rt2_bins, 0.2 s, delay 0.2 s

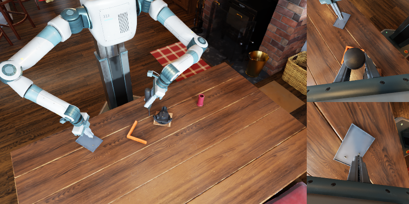R 462 -391 57, -2 19 -98, -78 61 13, 2. L 550 -37 248, -24 -43 -87, -87 49 0, 37. Base. Camera 1318 -409 1220, -58 31 -75, 49 87 -2

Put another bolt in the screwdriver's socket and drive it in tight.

0 136 152 132 146 152 85 255 128 128 128 128 128 128 255 128 128 128
